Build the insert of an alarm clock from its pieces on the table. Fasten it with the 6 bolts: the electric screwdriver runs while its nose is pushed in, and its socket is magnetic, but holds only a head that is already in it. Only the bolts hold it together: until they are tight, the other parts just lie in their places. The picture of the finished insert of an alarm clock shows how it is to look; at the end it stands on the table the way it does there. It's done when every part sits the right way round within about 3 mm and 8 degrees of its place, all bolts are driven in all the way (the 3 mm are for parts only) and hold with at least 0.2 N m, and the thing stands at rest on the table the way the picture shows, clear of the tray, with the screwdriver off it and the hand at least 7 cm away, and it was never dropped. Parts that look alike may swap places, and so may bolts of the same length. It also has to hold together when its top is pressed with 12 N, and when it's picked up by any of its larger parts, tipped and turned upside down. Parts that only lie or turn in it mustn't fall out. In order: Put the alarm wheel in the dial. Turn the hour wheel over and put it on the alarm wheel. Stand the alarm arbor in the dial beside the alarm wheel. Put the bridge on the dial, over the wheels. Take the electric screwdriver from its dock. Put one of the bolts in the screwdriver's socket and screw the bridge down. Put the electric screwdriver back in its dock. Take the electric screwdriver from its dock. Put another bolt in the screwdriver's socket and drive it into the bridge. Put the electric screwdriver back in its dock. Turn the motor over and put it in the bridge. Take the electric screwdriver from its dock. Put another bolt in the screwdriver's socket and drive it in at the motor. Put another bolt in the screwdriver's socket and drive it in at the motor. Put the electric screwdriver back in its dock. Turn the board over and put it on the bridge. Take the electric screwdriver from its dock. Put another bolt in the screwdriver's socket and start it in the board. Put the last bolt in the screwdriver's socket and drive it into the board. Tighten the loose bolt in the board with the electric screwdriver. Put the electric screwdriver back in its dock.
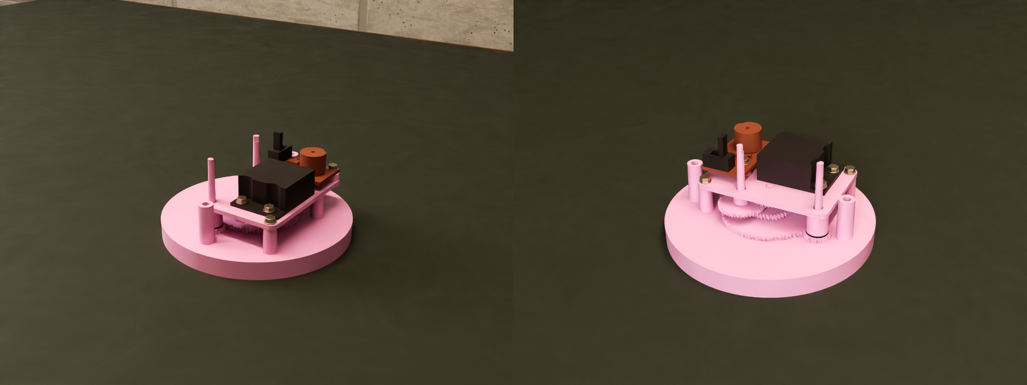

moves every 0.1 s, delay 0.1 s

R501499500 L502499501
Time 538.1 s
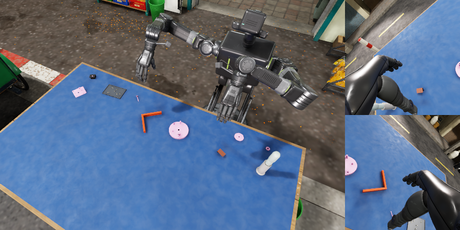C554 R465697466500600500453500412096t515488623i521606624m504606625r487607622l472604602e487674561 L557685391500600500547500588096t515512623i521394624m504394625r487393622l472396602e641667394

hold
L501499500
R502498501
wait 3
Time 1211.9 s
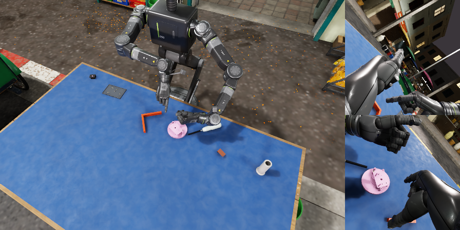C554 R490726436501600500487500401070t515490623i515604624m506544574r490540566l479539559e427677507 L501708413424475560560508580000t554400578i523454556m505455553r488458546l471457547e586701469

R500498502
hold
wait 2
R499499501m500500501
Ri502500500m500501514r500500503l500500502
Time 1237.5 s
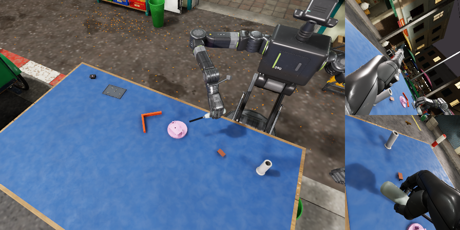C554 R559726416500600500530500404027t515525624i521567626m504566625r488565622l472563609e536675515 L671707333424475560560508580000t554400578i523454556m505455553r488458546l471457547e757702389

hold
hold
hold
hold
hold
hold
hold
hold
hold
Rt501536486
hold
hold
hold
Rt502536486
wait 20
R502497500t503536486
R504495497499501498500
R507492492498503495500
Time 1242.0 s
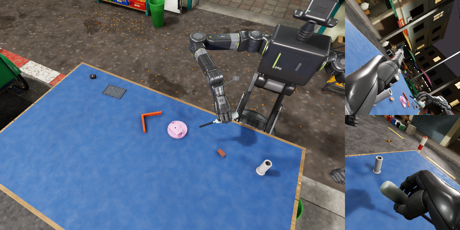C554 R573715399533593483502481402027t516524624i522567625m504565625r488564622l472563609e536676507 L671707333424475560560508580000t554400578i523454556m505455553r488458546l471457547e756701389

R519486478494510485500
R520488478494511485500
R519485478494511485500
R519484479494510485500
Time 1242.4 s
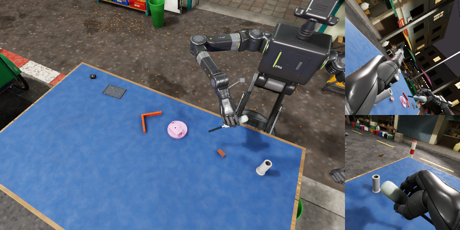C554 R581709389548582469482474405027t516524624i522567625m504565625r488564622l472563609e537677501 L671708333424475560560508580000t554400578i523454556m505455553r488458546l471457547e756701389

R519483479494510485500
R520484479494511485500
R520484479495511485500
R520486479495511485500
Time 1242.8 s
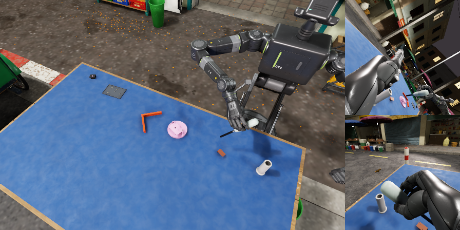C554 R591702378560565453461473412027t516524624i522567625m504565625r488564622l472563609e538683493 L671707333424475560560508580000t554400578i523454556m505455553r488458546l471457547e756701389

R520485478494511484500e510529476
R519486479494511484500
R520486480494511485500
R521487480494511485500
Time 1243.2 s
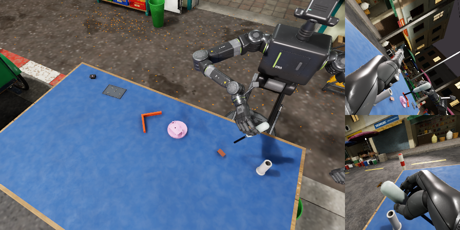C554 R598697369564549441444477420026t516524624i522567625m504565625r488564621l472563609e543696483 L671708333424475560560508580000t554400578i523454556m505455553r488458546l471457547e756701389

R522486479494511485500
R522485478494511485500i498480493
R522485478494511485500e533529468
R522487478494510485500
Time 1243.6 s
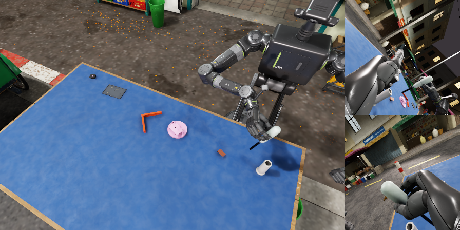C554 R607690358562530428428484432026t516525624i520567625m504565625r488564621l472563609e555710470 L671707333424475560560508580000t554400578i523454556m505455553r488458546l471457547e756701389

R523486478494510485500
R520489480495510486500e540521471
R515495485496508489500
R509502491497505494500
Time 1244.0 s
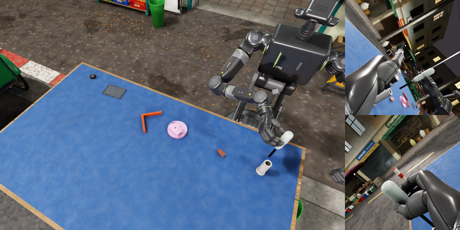C554 R616685349556512418417496444026t516525624i519567625m504565625r488564621l472563609e571719458 L671708333424475560560508580000t554400578i523454556m505455553r488458546l471457547e756701389

R504509498498502497500t501536486
R501511501
R500507502
hold
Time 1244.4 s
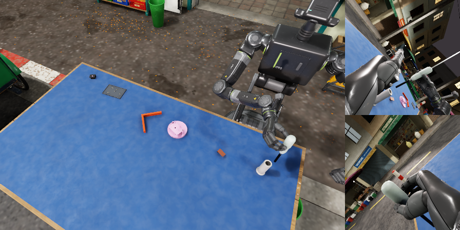C554 R617689347553507416416498446026t515525624i519567625m504565625r488564621l472563609e574723459 L671707333424475560560508580000t554400578i523454556m505455553r488458546l471457547e756701389

hold
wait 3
Rr500495498
hold
hold
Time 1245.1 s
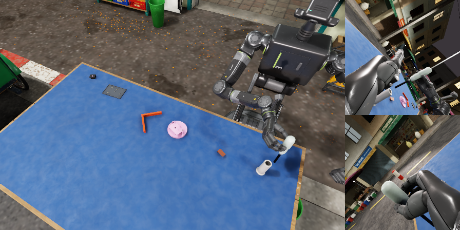C554 R617690347553508416416498446026t515525624i519567625m504566625r487564621l472563609e574723459 L671708333424475560560508580000t554400578i523454556m505455553r488458546l471457547e756701389

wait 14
Rr500495499
hold
hold
hold
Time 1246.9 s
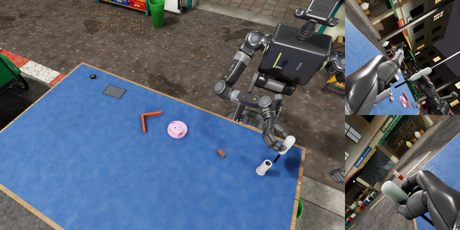C554 R617690347553508416416498446026t515525624i519567625m504566625r487564621l472563609e574723459 L671708333424475560560508580000t554400578i523454556m505455553r488458546l471457547e756701389

Rr501494498
hold
hold
Rr501495498
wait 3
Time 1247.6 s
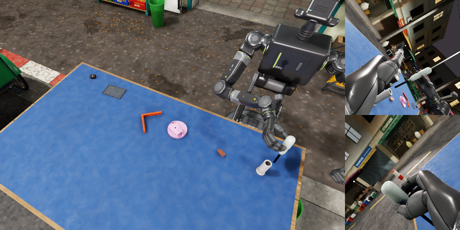C554 R617690347553508416416498446026t515525624i519567625m504566625r488564621l472563609e574723459 L671708333424475560560508580000t554400578i523454556m505455553r488458546l471457547e756701389

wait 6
Rr500496499
hold
hold
Rr500495498
hold
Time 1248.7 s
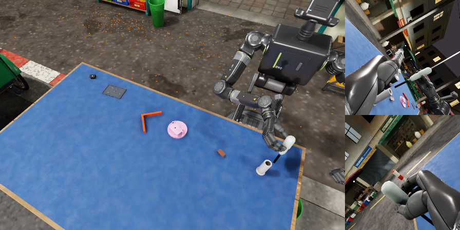C554 R617690347553508416416498446026t514525624i519567625m504566625r487564621l472563609e574723459 L671708333424475560560508580000t554400578i523454556m505455553r488458546l471457547e756701389

hold
Rr501496499
hold
hold
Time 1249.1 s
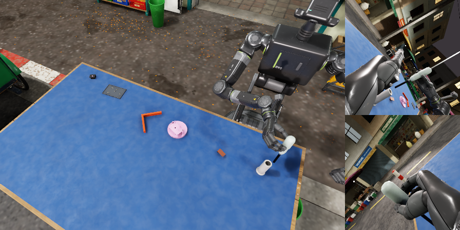C554 R617690347553508416416498446026t514525624i519567625m504566625r487564621l472563609e574723459 L671708333424475560560508580000t554400578i523454556m505455553r488458546l471457547e756701389

hold
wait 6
Ri501481494
hold
hold
